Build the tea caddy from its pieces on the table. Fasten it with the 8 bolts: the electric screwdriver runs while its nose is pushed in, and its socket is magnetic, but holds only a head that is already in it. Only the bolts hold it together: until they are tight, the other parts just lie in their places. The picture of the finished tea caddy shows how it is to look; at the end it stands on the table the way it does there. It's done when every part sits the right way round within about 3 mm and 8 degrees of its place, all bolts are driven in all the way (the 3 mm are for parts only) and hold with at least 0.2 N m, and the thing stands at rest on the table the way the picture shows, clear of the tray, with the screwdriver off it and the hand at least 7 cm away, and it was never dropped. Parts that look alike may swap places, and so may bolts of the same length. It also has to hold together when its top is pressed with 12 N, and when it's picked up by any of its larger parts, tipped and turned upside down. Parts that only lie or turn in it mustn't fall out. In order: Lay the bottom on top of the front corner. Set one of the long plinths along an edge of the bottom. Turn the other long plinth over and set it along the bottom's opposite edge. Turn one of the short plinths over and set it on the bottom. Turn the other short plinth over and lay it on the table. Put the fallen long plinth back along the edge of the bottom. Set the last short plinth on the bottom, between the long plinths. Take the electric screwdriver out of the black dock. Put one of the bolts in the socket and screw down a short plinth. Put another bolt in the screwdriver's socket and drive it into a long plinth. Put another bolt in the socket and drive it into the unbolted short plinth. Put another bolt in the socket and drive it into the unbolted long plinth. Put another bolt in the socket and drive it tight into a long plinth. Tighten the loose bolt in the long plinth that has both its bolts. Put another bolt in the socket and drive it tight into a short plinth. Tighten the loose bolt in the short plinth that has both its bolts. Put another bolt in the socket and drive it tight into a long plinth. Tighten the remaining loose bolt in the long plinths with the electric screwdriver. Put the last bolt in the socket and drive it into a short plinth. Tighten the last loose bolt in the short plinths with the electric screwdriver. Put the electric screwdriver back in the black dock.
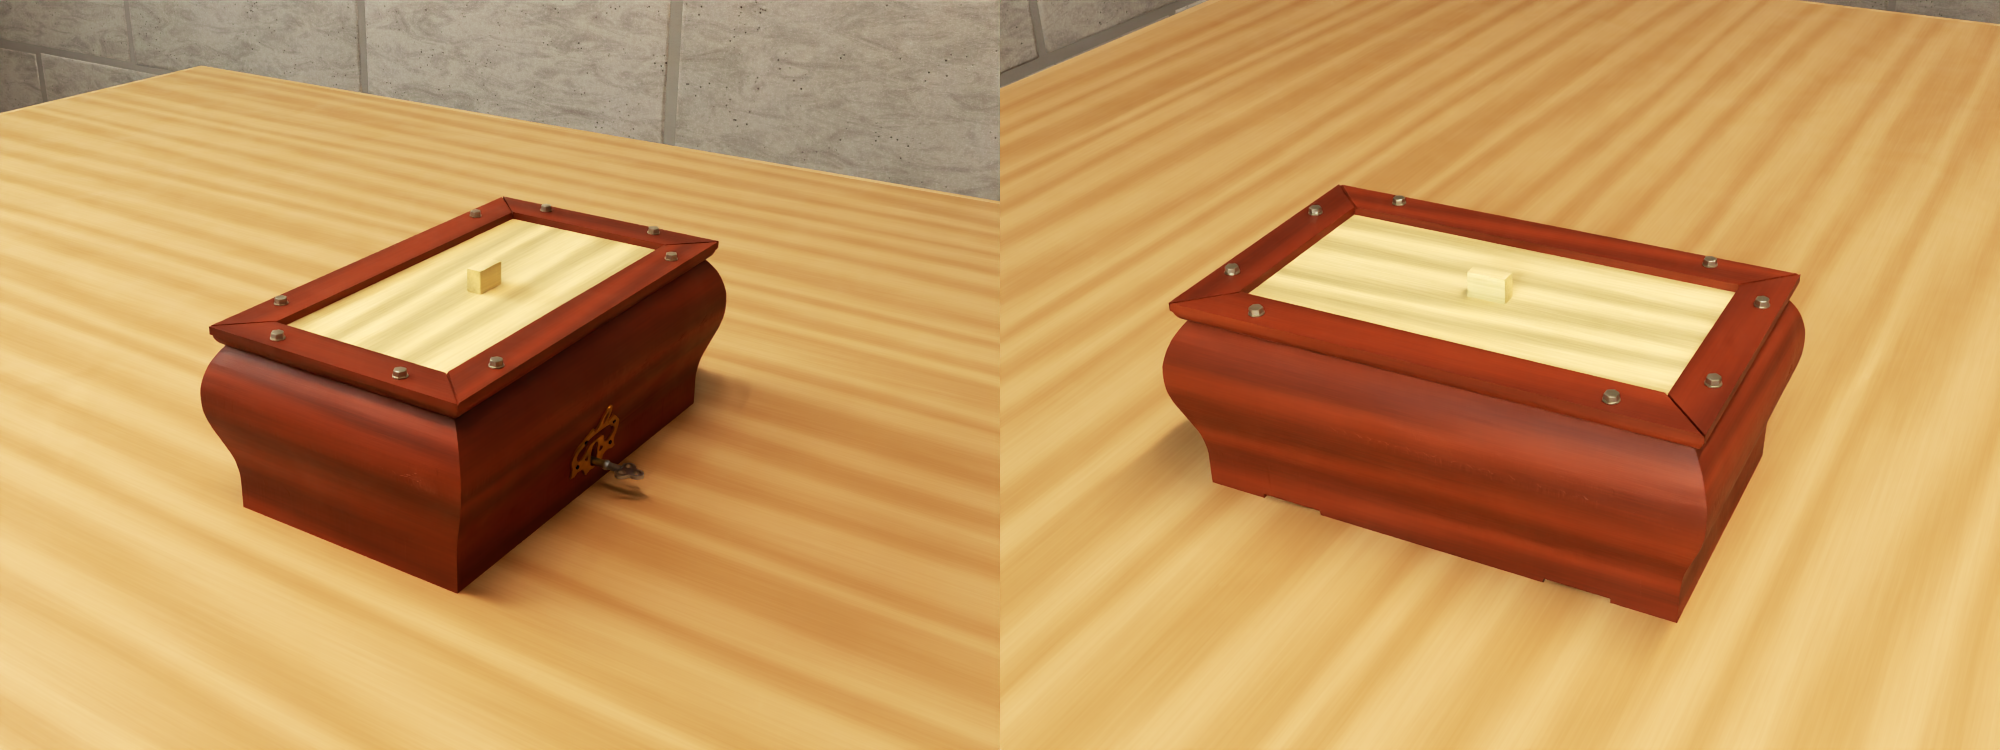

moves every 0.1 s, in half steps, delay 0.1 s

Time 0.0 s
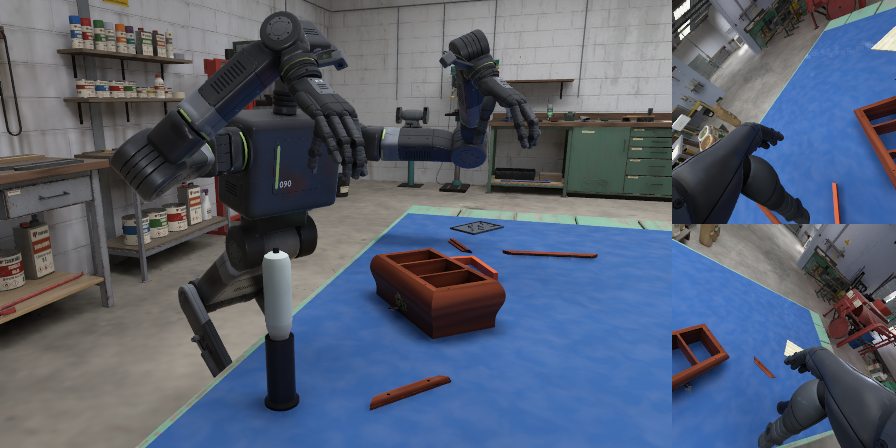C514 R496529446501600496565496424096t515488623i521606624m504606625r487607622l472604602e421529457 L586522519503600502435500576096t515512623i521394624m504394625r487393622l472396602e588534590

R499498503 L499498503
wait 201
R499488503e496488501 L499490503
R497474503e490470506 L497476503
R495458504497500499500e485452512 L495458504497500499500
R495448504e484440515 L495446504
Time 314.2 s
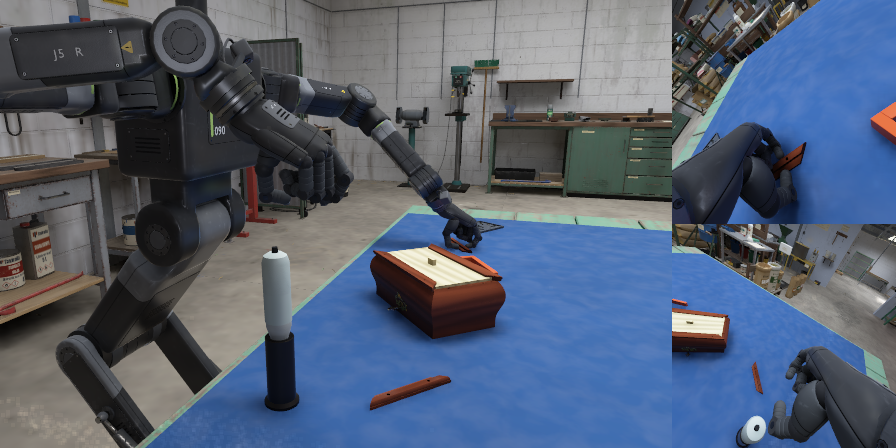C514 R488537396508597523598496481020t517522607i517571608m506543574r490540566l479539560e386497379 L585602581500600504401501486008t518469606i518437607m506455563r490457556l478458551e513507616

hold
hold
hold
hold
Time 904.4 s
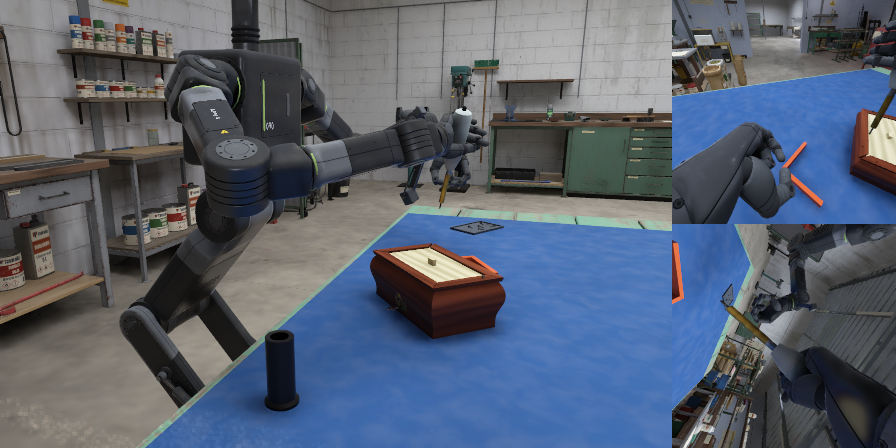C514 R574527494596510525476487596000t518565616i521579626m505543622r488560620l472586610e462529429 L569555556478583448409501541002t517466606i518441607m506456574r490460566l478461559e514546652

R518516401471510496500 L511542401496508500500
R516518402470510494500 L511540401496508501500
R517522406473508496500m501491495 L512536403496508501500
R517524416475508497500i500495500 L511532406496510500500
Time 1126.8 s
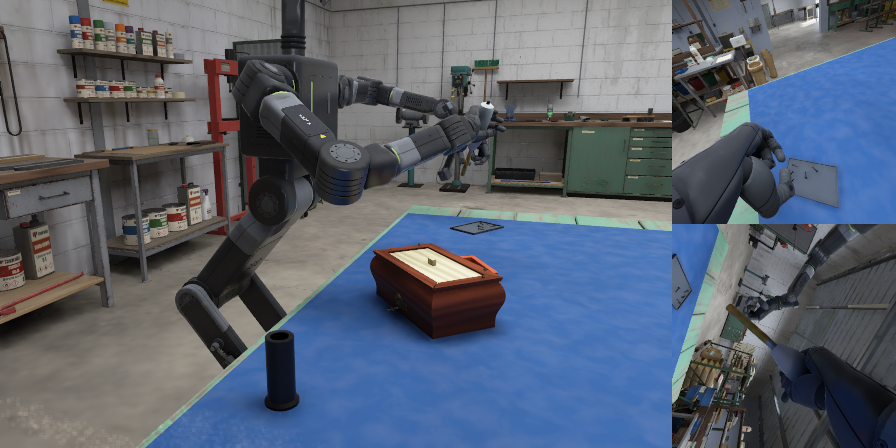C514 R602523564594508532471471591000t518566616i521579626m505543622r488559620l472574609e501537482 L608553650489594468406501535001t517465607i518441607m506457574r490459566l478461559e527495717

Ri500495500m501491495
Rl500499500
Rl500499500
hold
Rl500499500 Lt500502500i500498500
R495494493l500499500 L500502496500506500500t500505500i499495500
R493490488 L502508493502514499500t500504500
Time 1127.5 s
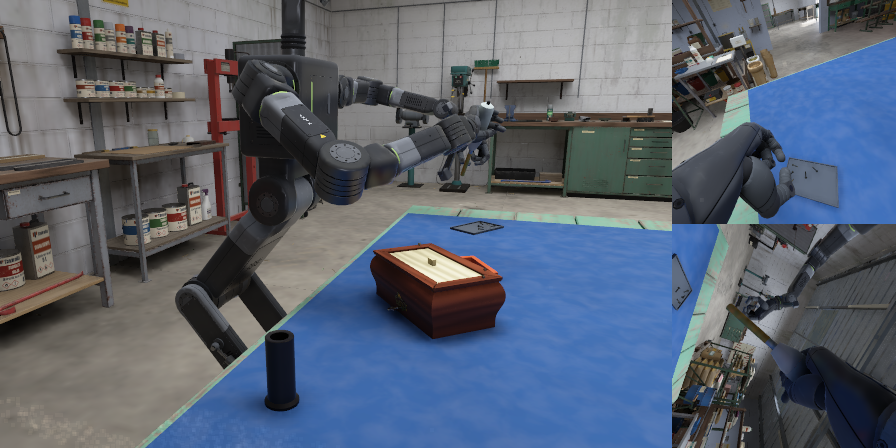C514 R602523564594508532471471591000t519568615i521579626m505542621r488559620l472571609e501536482 L608553649488594468407501536004t517467606i518439607m506457574r490459566l478461559e527498717

R487490473l500499500 L507520491504526499500
R481494460i500494500 L514530486506538498500
R474500448t501520486m501492496 L519546478506552498500
R473504442 L525556475506562498500
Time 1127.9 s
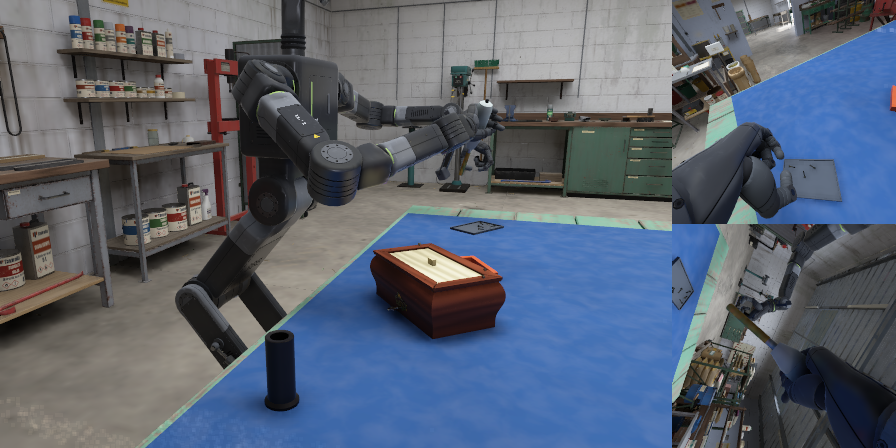C514 R598522557594508532471471591000t519567615i521579626m505542622r488559620l472570609e495537478 L610560647482595474419500558008t517469606i518436608m506457574r490459566l478461559e532522710

R479506450l500499500 L526570473507568495500
R485504467501498502500i500495500 L524578474506570493500
R490500485 L522588474506570493500
R495498493 L523594476506568493500
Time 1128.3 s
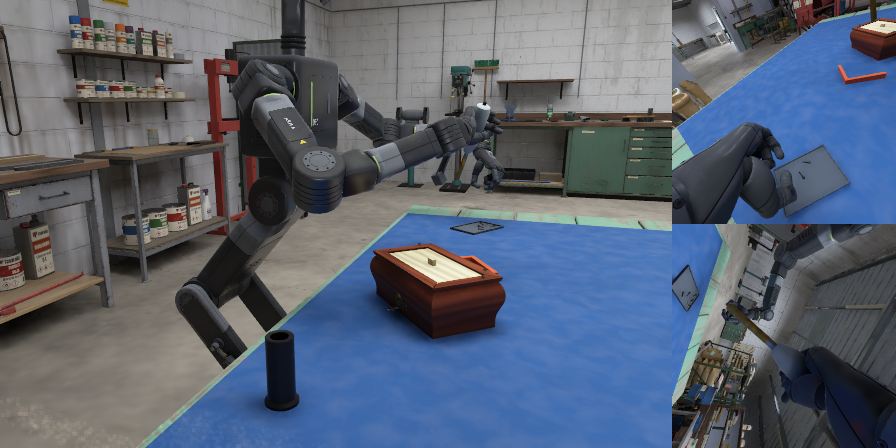C514 R595524549594508533471471591000t518567615i521579626m504543622r488559620l472570609e490539476 L615576643475596488455499589008t517469606i518436608m506457574r490459566l478461559e547535692

L520590479506562493500
L516574485504552494500
L510554492502536495500
L504536494502524495500
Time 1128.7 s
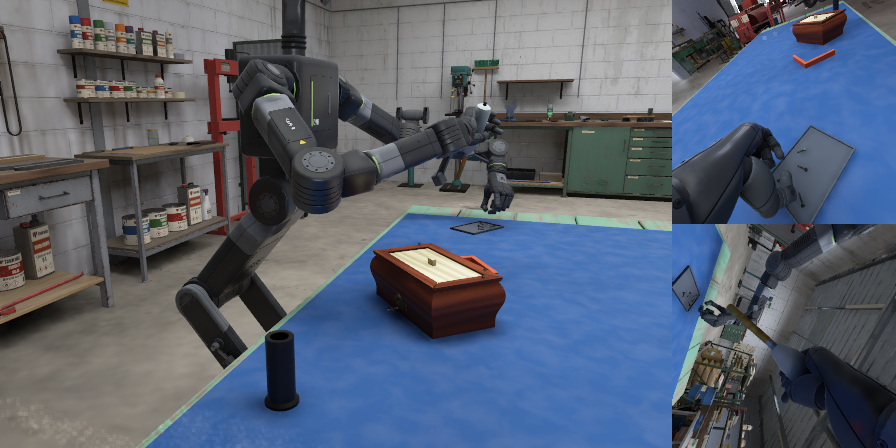C514 R595524549594508533471471591000t518567615i521579626m504543622r488559620l472570609e490539476 L618592640476597500491498600008t517469606i518436608m506457574r490459566l478461559e559536673

L499518498
hold
hold
L498496501500500500500
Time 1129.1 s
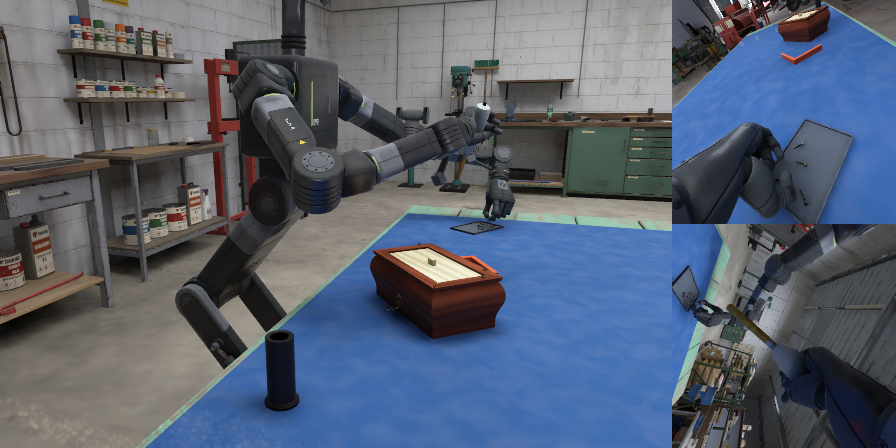C514 R595524549594508533470471591000t518567615i521579626m504543622r488559620l472570609e490539476 L619595640477597502496497600008t517469606i518436608m506457574r490459566l478461559e560536670

hold
hold
Rl500499500
hold
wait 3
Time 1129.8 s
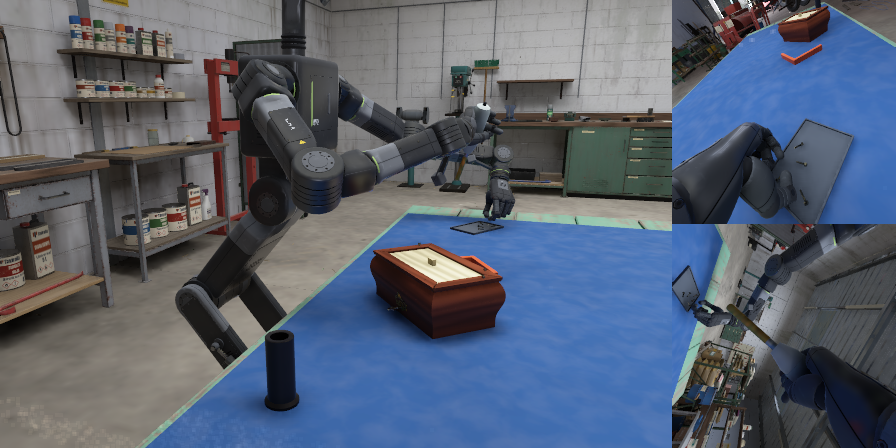C514 R595524549594508533471471591000t518567615i520579626m504543622r488559620l471568609e490539476 L619595640477597501496498600008t517469606i518436608m506457574r490459566l478461559e560536670

hold
hold
Rt501520486i500494500
hold
hold
hold
hold
hold
hold
hold
Rm501492496
hold
hold
hold
Rl500499500
Rm501492496
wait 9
L497498499500496500500
L498496501500484500500
L496494501499468498500
Rl501499500 L495490504499450498500
L493488505497438499500
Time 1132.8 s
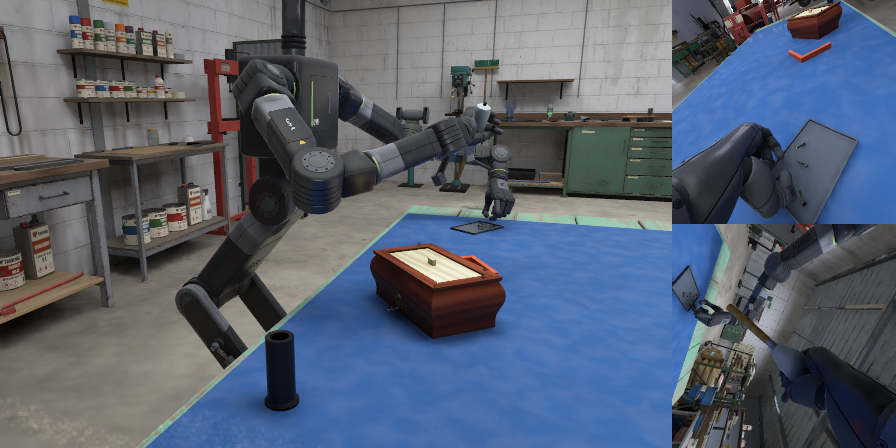C514 R595524549594508533470471591000t518567615i520579626m504543622r488559620l471568609e490539476 L619594640478597498481497598008t517469606i518436608m506457574r490459566l478461559e554539678

L495488504497434499500
L494490502497434499500e441506565
L494492502497434499500
L492492501497434499500
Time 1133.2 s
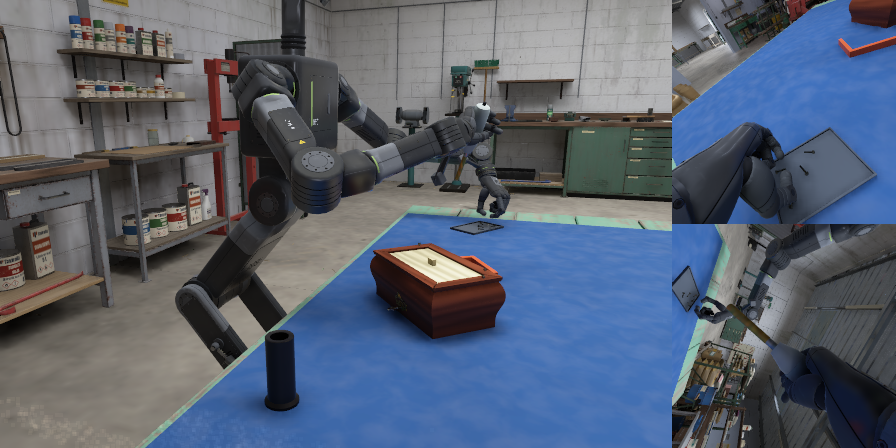C514 R595524549594508533470471591000t518567615i520579626m504543622r488559620l472568609e490539476 L618593640482598488439499579008t517469606i518436608m506457574r490459566l478461559e542541691

L492494501500434500500
Rl499500500 L492494501500434500500
L493494498500434500500
Rt501519487 L493494498498434501500
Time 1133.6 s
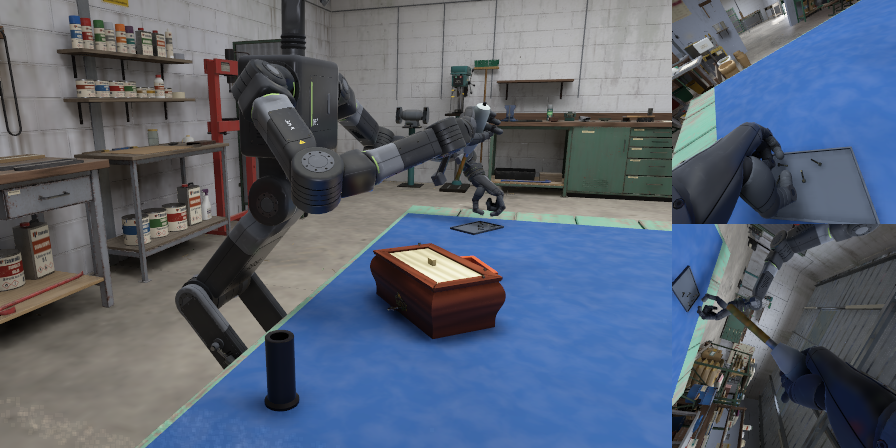C514 R595524549594508533470471591000t518567615i520579626m504543622r488559620l472568609e490539476 L618592640490598481410499543008t517469606i518436608m506457574r490459566l478461559e534540700

Rl500499500 L493496498499434503500
Rl501499500 L493498498501434502500
L493498498500432500500
L496498500500432500500
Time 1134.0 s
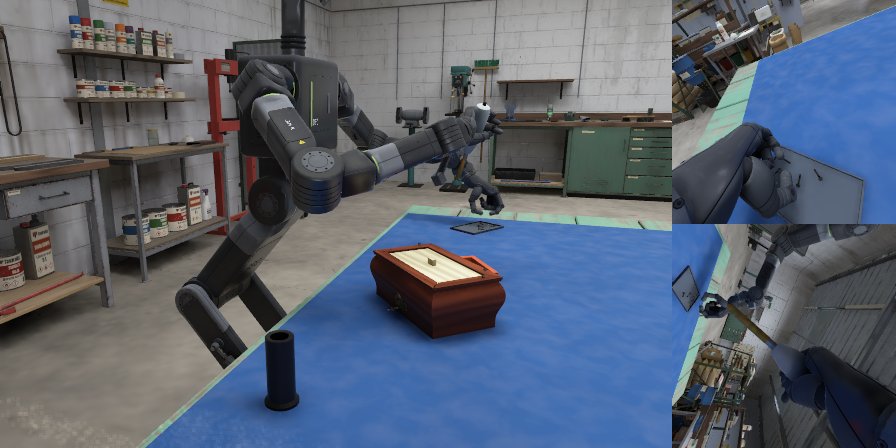C514 R595524549594508533470471591000t518567615i520579626m504543622r488559620l472567609e490539476 L618591639499597477400498499008t517469606i518436608m506457574r490459566l478461559e529545698

L496498500501434502500
L496500500501434502500
L495502498501432502500
L495506498501432502500
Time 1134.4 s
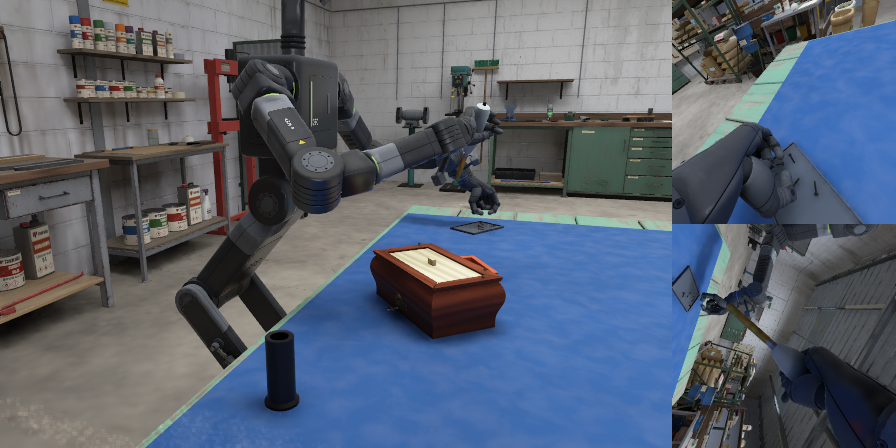C514 R595524549594508533471471591000t518567615i520579626m504543622r488559620l472567609e490539476 L618592640509597479411498454008t517469606i518436608m506457574r490459566l478461559e528555688

L497506497501432502500
L495508498501434502500
L494508496501434502500
L494508496501438502500
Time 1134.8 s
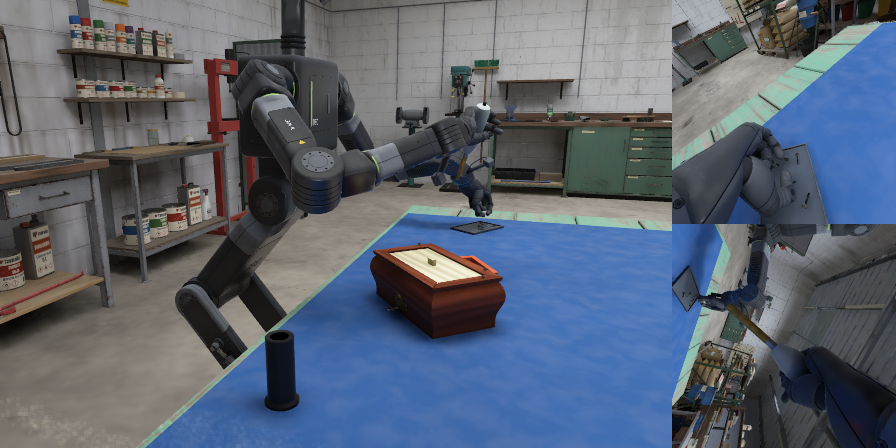C514 R595524549594508533471471591000t518567615i520579626m504543622r488559620l472567609e490539476 L619593641518597484442497419008t517469606i518436608m506457574r490459566l478461559e530563674

L496504495501450502500
L497502497501466502500
L496500500501482502500
hold
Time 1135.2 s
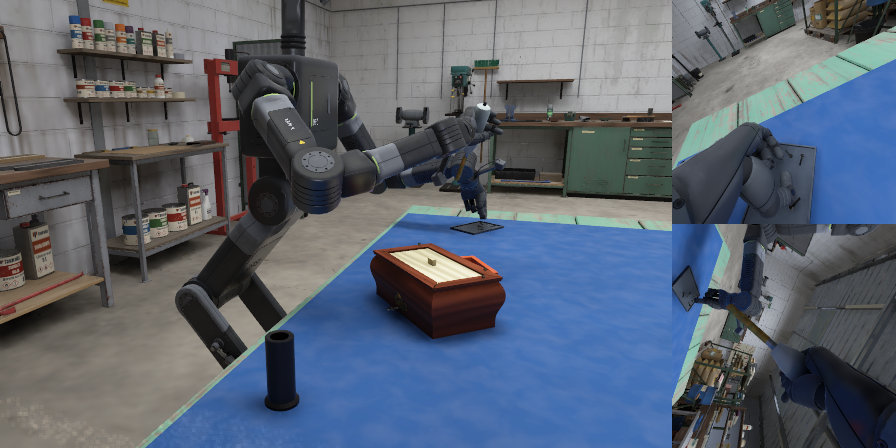C514 R595524549594508533471471591000t518567615i520579626m504543622r488559620l472567609e490539476 L619594640521597490470497405008t517469606i518436608m506457574r490459566l478461559e533565664

Rl500499500
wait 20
Rt500519488
hold
hold
Rt501521486 L500498500i500501500
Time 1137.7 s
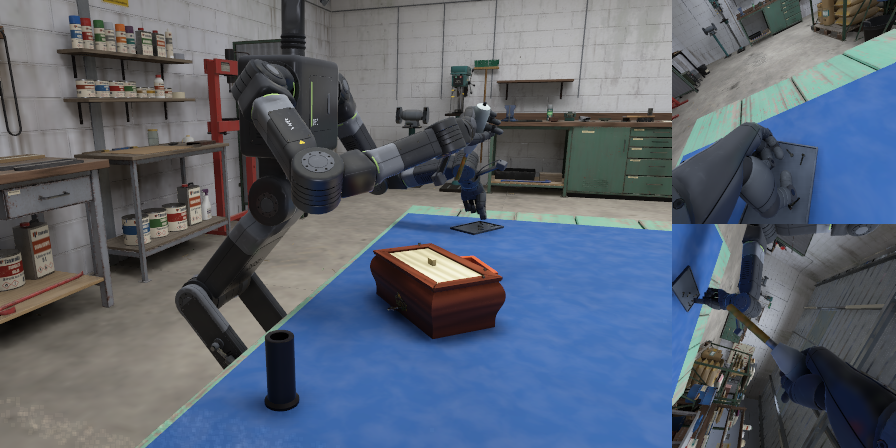C514 R595524549594508533471471591000t517564617i520579626m504543622r488559620l472567609e490539476 L618594641520597491471497404008t517469606i518436608m506457574r490459566l478461559e533565664

L502498499
Rt502521485l500499500 L504500499500498500500
L506502500500496500500
Rt501520487 L508504499499494498500
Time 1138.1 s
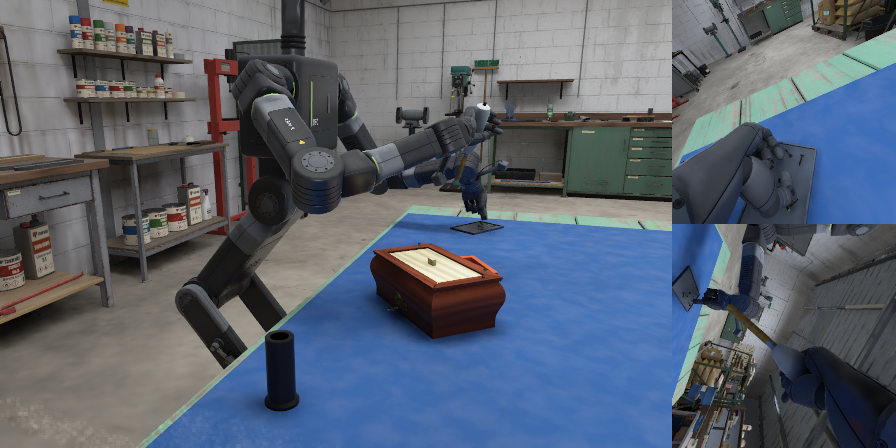C514 R595524549594508533471471591000t518567615i520578626m504543622r488559620l471566609e490539476 L620595640520597491472497404008t517470607i518437608m506457574r490459566l478461559e534565663

Rt501518488 L506504500499494498500
Rl500499500 L506502500500496500500
L507502502502496499500
L509502501502494499500
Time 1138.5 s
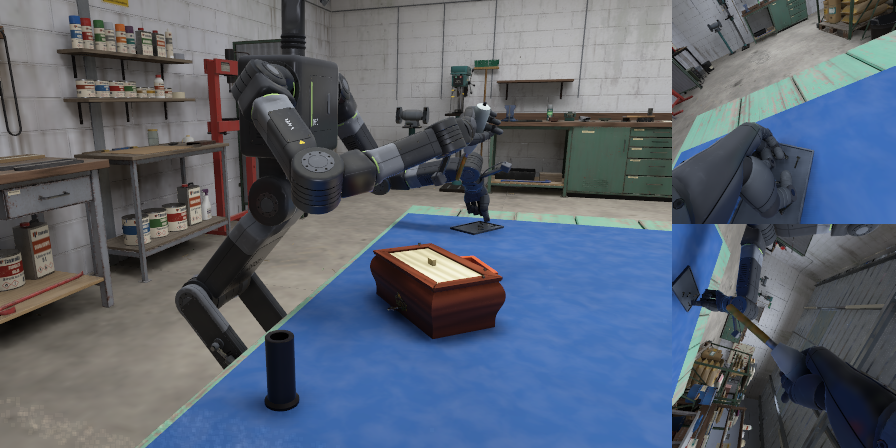C514 R595524549594508533471471591000t517566616i520578626m504543622r488559620l471566609e490539476 L621596641521597492476497403008t517470607i518437608m506457574r490459566l478461559e536565661

Rl500499500 L509504501500494500500
L507504502500494500500
L506504500
Rl501499500 L508502499499496498500
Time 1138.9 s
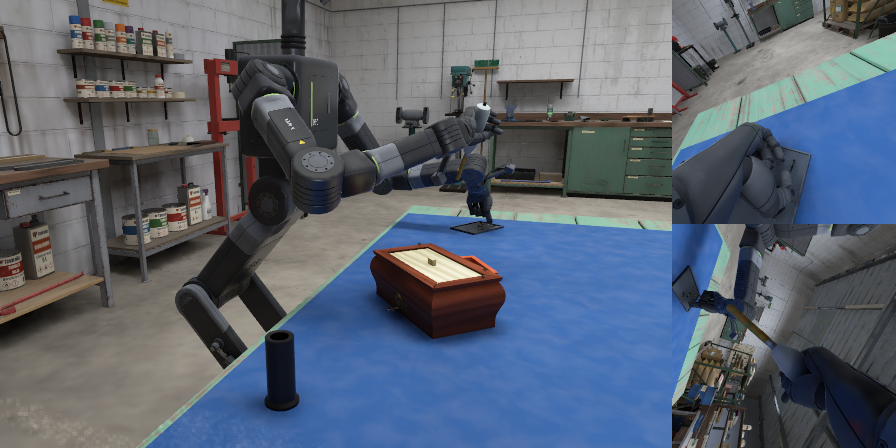C514 R595524549594508533471471591000t517566616i520578626m504543622r488559620l471565609e490539476 L623597641521597493479498402008t517470607i518437608m506457574r490459566l478461559e537564659

L508502499499494498500
L507504502500494500500
L506504500500496500500
L504506500500496500500e508494499
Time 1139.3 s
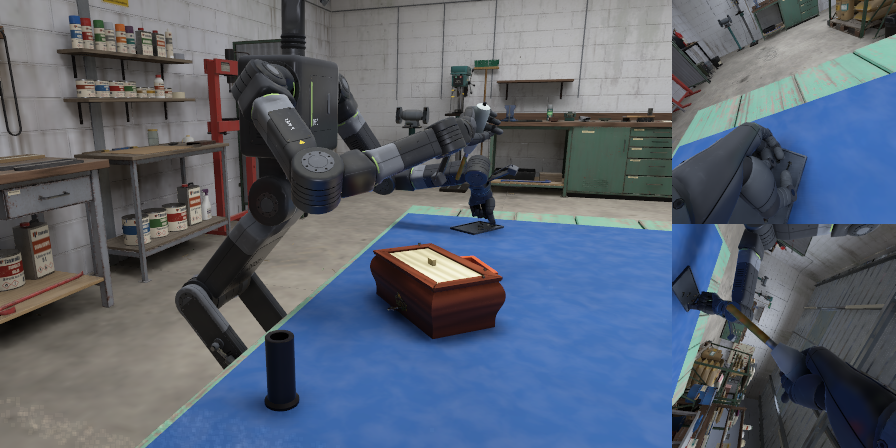C514 R595524549594508533471471591000t517566616i520578626m504543622r488559620l472565609e490539476 L625599641522597494483497402008t517470607i518437608m506457574r490459566l478461559e539564657

L502506499
L501508502
L498508501
L498508501
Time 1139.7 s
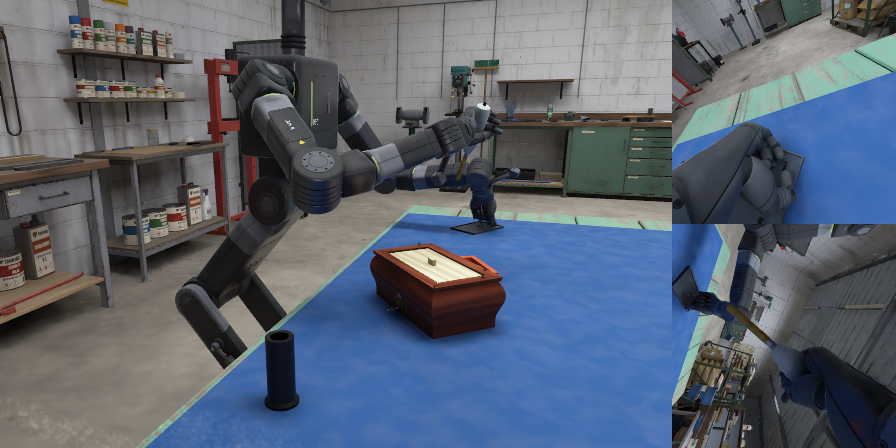C514 R595524549594508533471471591000t517566616i520578626m504543622r488559620l472565609e490539476 L626601641522597494484497401008t517470607i518437608m506457574r490459566l478461559e539563657

L500510500
L498498501
hold
L500498500
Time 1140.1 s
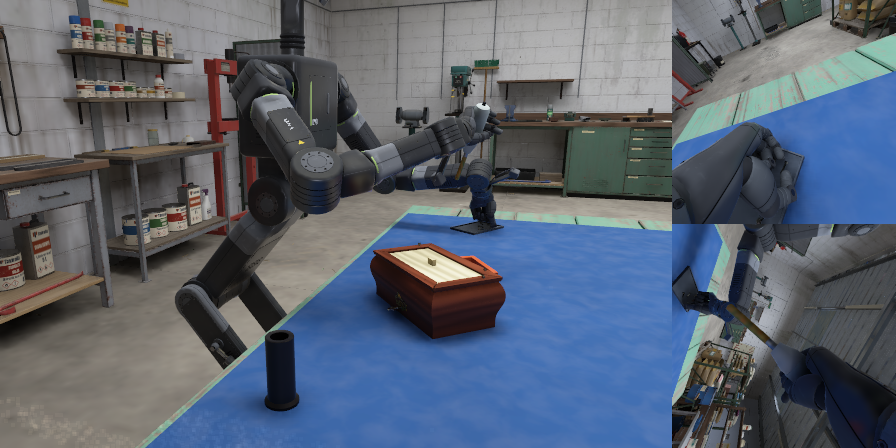C514 R595524549594508533471471591000t517566616i520578626m504543622r488559620l472565609e490539476 L626601641522597494484498401008t517470607i518437608m506457574r490459566l478461559e539563657

hold
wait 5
Lt500498500i500501500
hold
L498500501t501496499i501503499m500500499r500500498l501500499
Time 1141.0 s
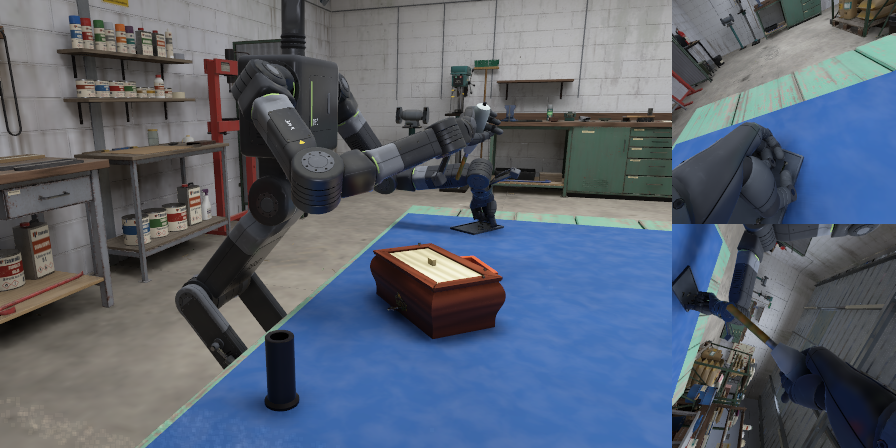C514 R595524549594508533470471591000t517566616i520578626m504543622r488559620l472565609e490539476 L626601641522597494484498401006t517468607i518437608m506457574r490459566l478461559e539563657

Lt501495498i501506498m501500497r500500497l501500497
Rt502519487 Lt501495498r500500497
Lm500500497r500500497l500500497
L500500500m500500497r500500497l500500498
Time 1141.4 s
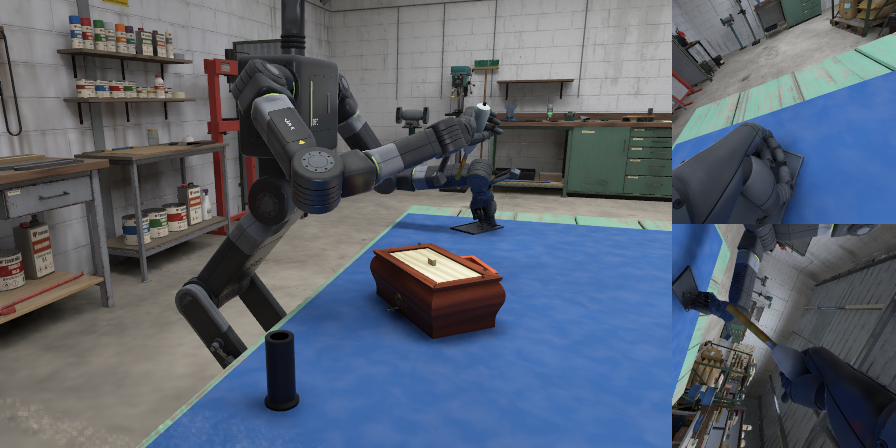C514 R595524549594508533471471591000t518566615i520578626m504543622r488559620l472565609e490539476 L626601641522597494484498401000t518463605i519443606m507457571r490459563l479461556e539563657

L500500500t500498500i500502500m500500497l500500498
L498502501t500498500i500502500m500500497r500499497l500499498
L498504501t500497499i501503500m500500497l500499498
Lt500497499m500500497r500499497l500499498
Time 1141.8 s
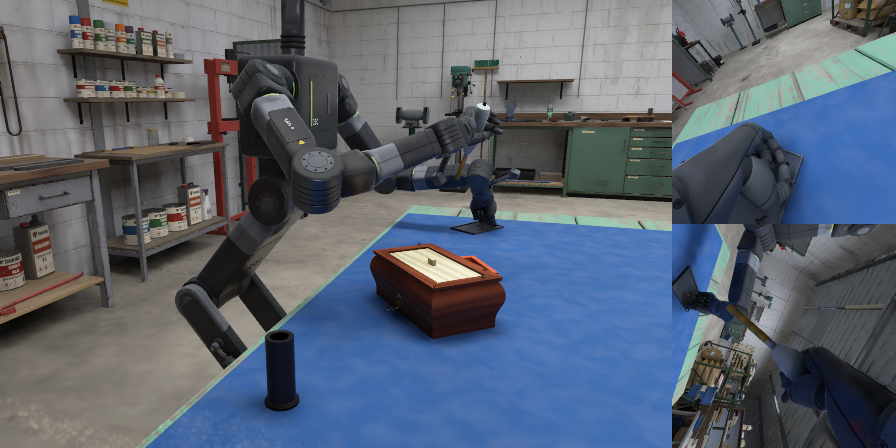C514 R595524549594508533471471591000t518566615i520578626m504543622r488559620l472565609e490539476 L626601641522597494484498401000t518461604i519446605m507457567r490459559l479460553e539563657

L500502500t499503502i499497503m500500502r500501502l500501502
L500502500m500500508r500501508l500502507
L500504500t499500500i499500501r500501507l500501506
Lt500496498i500503499m500499501r500499501l500499501
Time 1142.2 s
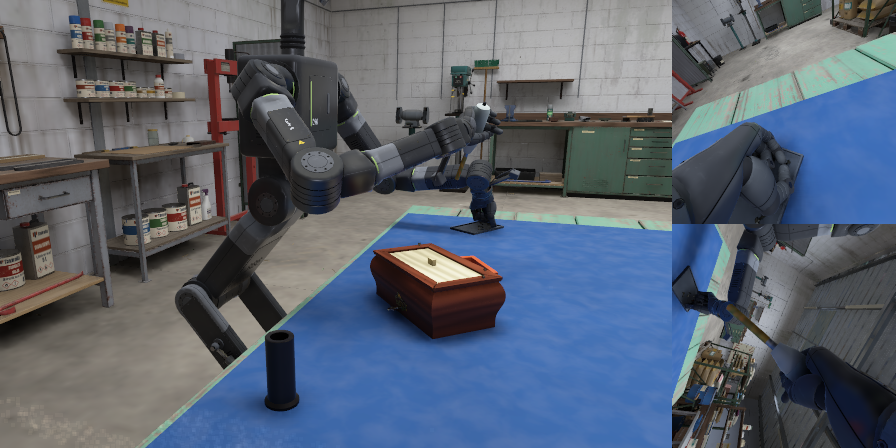C514 R595524549594508533471471591000t518566615i520578626m504543622r488559620l472565609e490539476 L626601641522597494484498401000t518462605i519446606m507457572r490460565l478461558e539563657

Lt501495498m500500497r500500497l501499497
L500504500i501503499r500500497
Lm500500497r500500497l501499498
L500506500t500496499m500500497r500500497l500500498
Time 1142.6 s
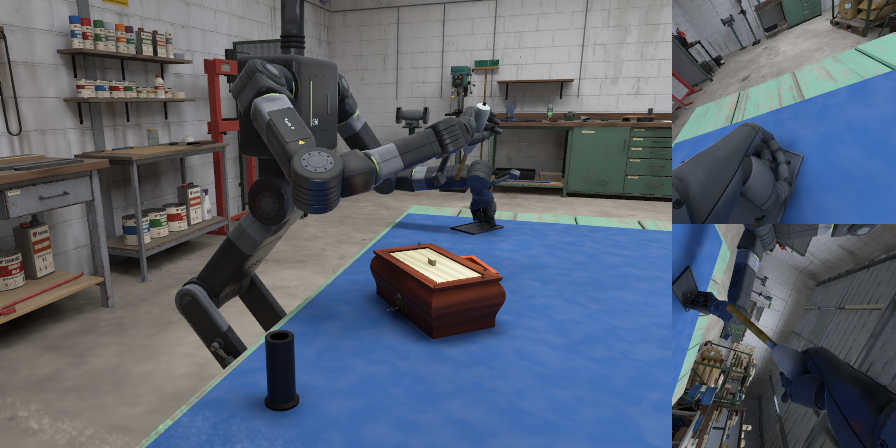C514 R595524549594508533470471591000t518566615i520578626m504543622r488559620l472565609e490539476 L626602641522597494484498401000t518460605i520447606m507457569r490460562l479460555e539563657

Li500503499m500500497l500500498
Lm500500497r500499497l500500498
Lm500500497r500499497l500499498
Ll500499498
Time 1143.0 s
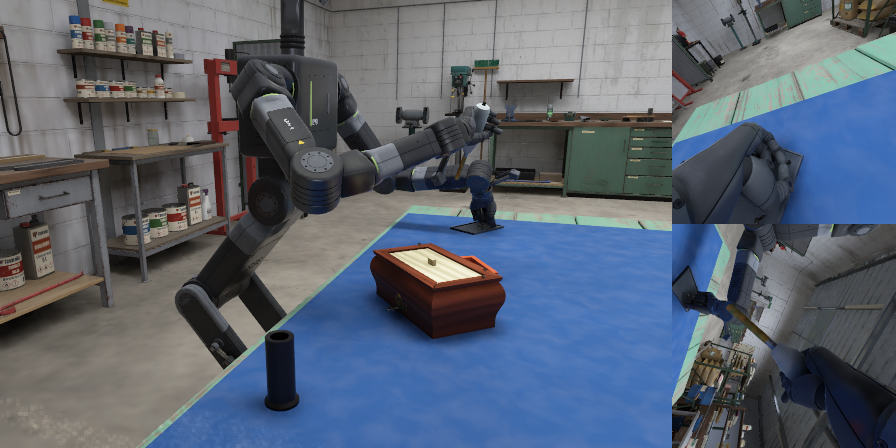C514 R595524549594508533470471591000t518566615i520578626m504543622r488559620l472565609e490539476 L626602641522597494484498401000t518460605i519447606m507456565r490459558l479460553e539563656

Lm500499498r500499498
Rt501519488 Ll500499499
Lm500499499
Lr499499499
Rt501521486
Le460536408
hold
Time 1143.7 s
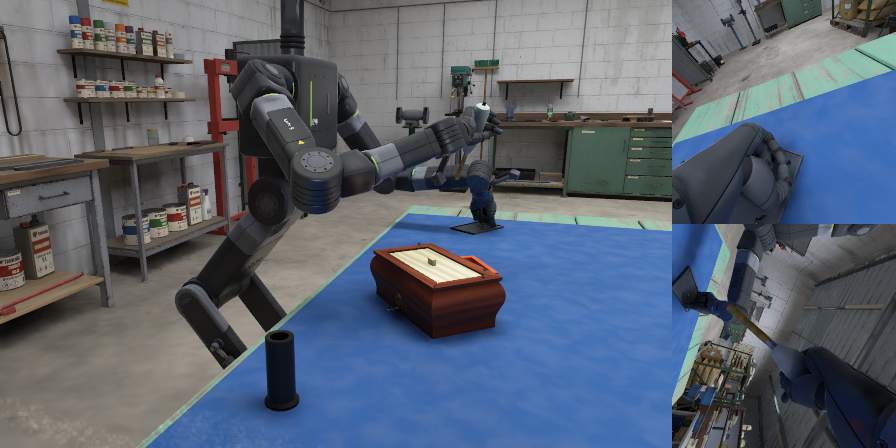C514 R595524549594508533470471591000t517565617i520578626m504543622r488559620l472565609e490539476 L626601641522597494484498401000t518460605i519447606m507455563r490457556l478458551e537566651

Lt500495498
L498506505
hold
Rt502520486
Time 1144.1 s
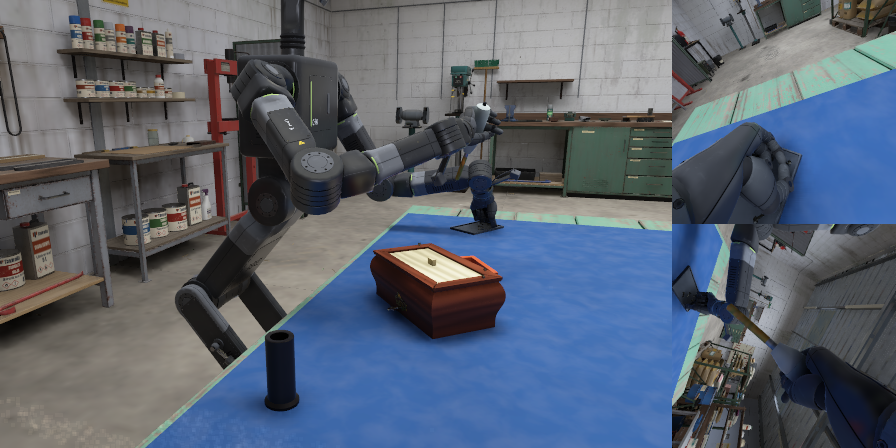C514 R595524549594508533471471591000t517565616i520578626m504543622r488559620l472565609e490539476 L626602640522597494484497401000t518460605i519447606m507455563r489457556l478458551e535568645

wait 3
Rt501518488m501492495
hold
Rm501492496
Rm501493497
hold
hold
L497504503t500494497i501505498
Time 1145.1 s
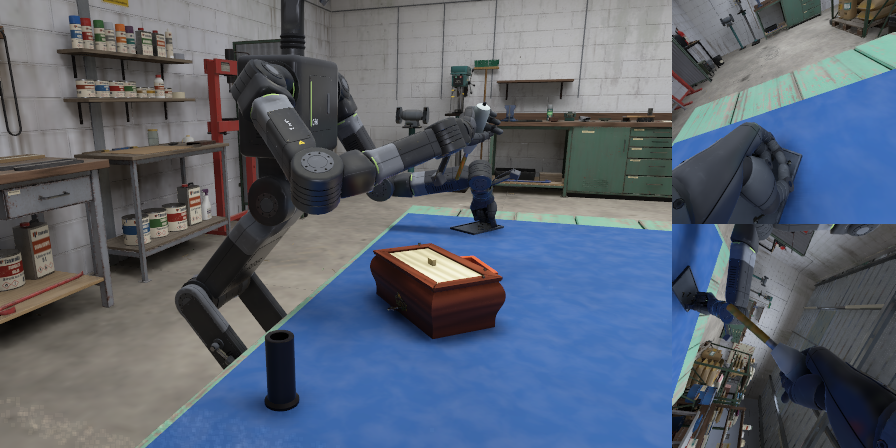C514 R595524549594508533470471591000t518566616i520578626m504542622r488559620l472565609e490539476 L626602640522597494484498401000t518460605i519447606m507455563r489457556l478458551e534568645

L497500503t501488494i502510495m500500501r500500501l500501501
L497494503t502484490i503514491
L496482501i503514490
L496472501t502483489i504516489m500500499r500499499l501499499
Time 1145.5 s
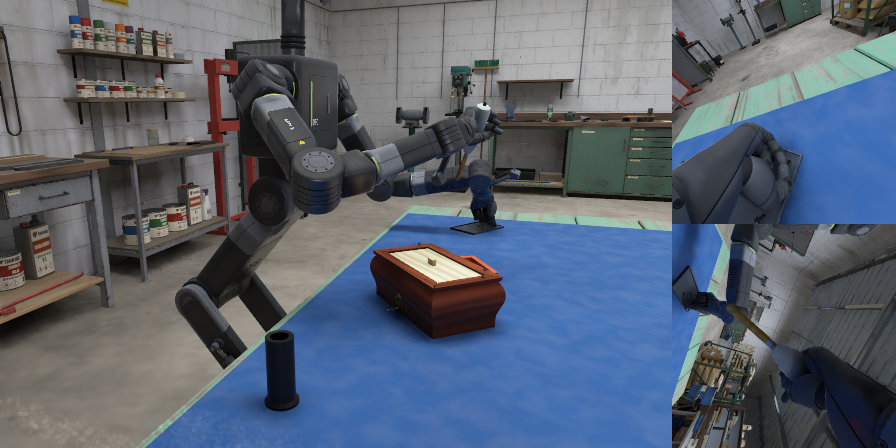C514 R595524549594508533470471591000t518566616i520578626m504542622r488559620l472565609e490539476 L626601641522597494484497401000t518460605i519447607m507455564r490458557l478459552e534568645

L498464501
L498464501
L498476501
hold
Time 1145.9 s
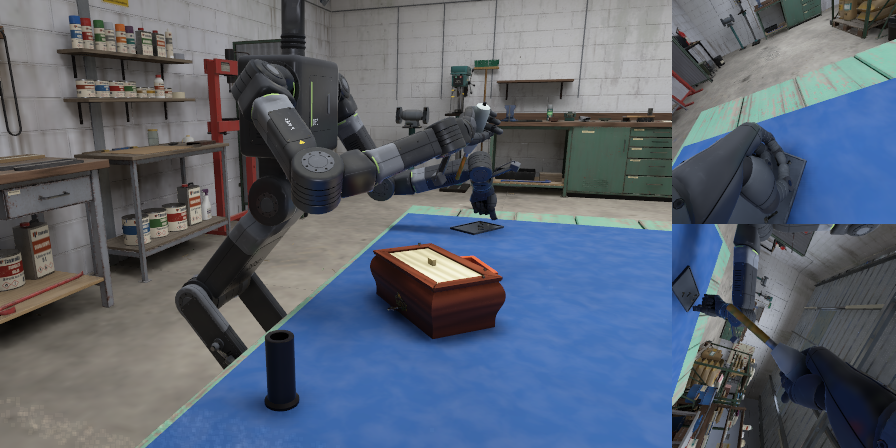C514 R595524549594508533470471591000t518566616i520578626m504542622r488559620l472565609e490539476 L626594641522597494484497401000t518460606i519447607m507455563r490457556l478458551e535567645

hold
Rm501492495
L500496500
Rm501492496
Rm501493497 L498498501
hold
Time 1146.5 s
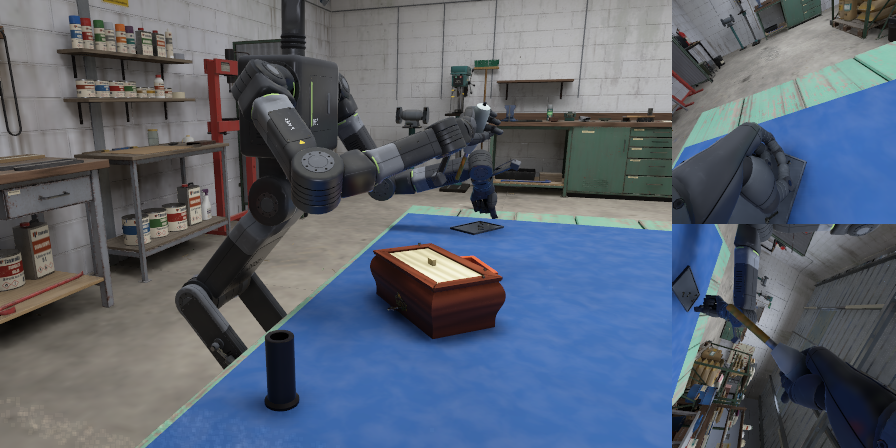C514 R595524549594508533471471591000t518566616i520578626m505542622r488559620l472565609e490539476 L626594640522597494484497401000t518460606i519447607m507455563r490457556l478458551e536567645

hold
Rm501492495
hold
hold
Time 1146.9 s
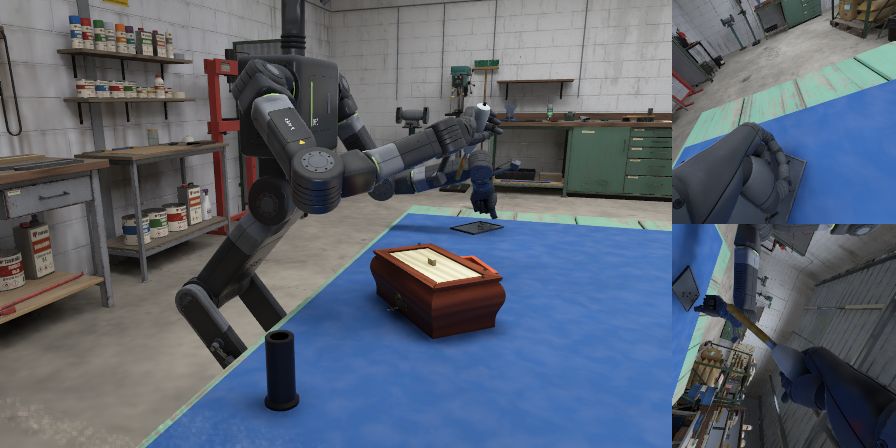C514 R595524549594508533470471591000t518566616i520578626m505542621r488559620l472565609e490539476 L626594641522597494484497401000t518460606i519447607m507455563r490457556l478458551e535567645

Rm501493497
hold
hold
Li504516488
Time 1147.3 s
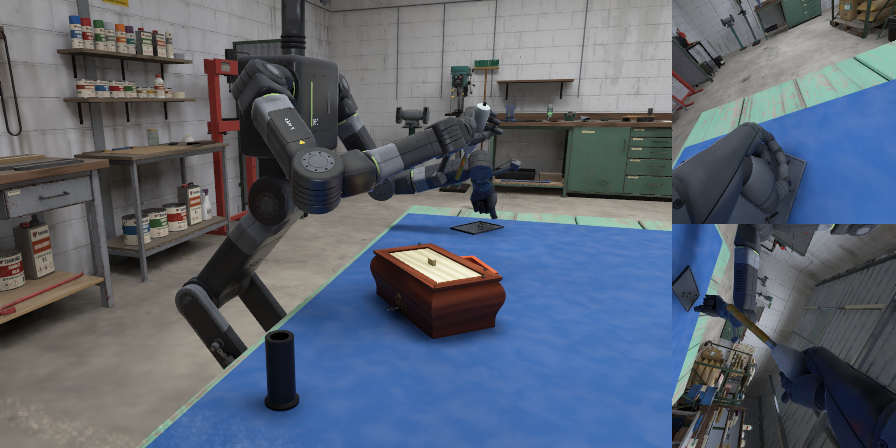C514 R595524549594508533470471591000t518566616i520578626m504543622r488559620l472565609e490539476 L626594641522597494484497401000t518460606i519447607m507455563r490457556l478458551e535567645

Rm501492495
hold
hold
Rm501493497
hold
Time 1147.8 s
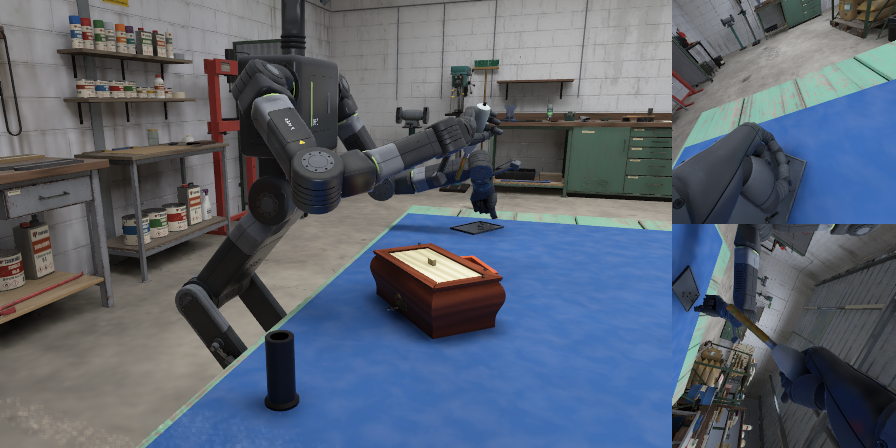C514 R595524549594508533470471591000t518566616i520578626m505542622r488559620l472565609e490539476 L626594641522597494484497401000t518460606i519447607m507455563r490457556l478458551e535567645

hold
Rm501492495
hold
hold
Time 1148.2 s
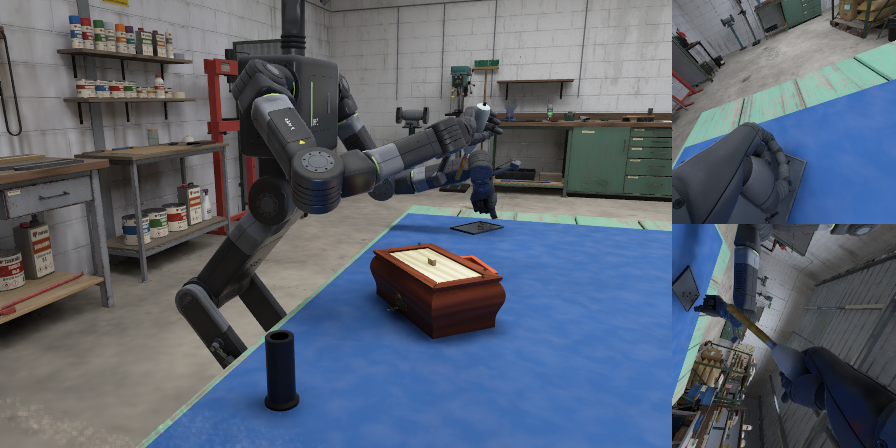C514 R595524549594508533470471591000t518566616i520578626m505542621r488559620l472565609e490539476 L626594641522597494484497401000t518460606i519447607m507455563r490457556l478458551e535567645

Rm501493497
hold
hold
hold
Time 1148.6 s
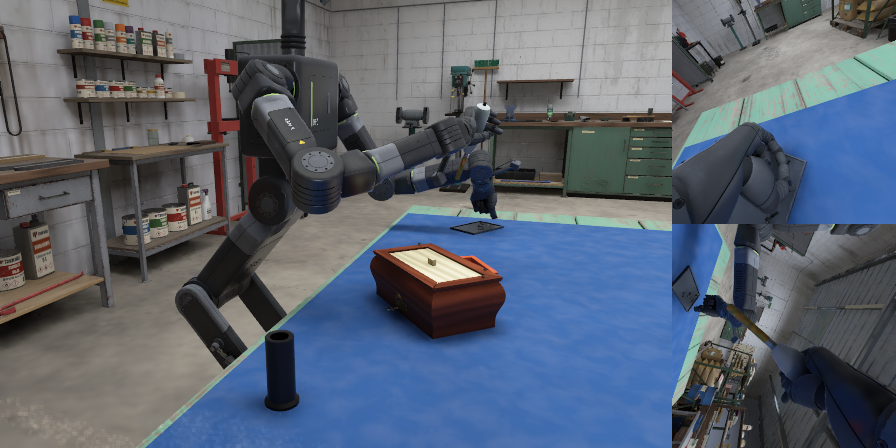C514 R595524549594508533470471591000t518566616i520578626m504543622r488559620l472565609e490539476 L626594641522597494484497401000t518460606i519447607m507455563r490457556l478458551e535567645

Rm501492495
hold
hold
Rm501493497
Rm500494497
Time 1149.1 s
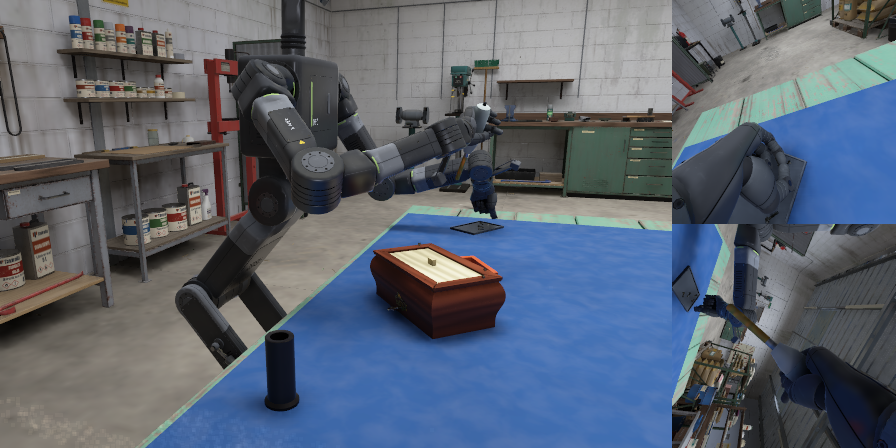C514 R595524549594508533470471591000t518566616i520578626m505542622r488559620l472565609e490539476 L626594641522597494484497401000t518460606i519447607m507455563r490457556l478458551e535567645

L494492496502506499500
Rm501493496 L488486490502514499500
L478480481502522499500
L470476473502530499500
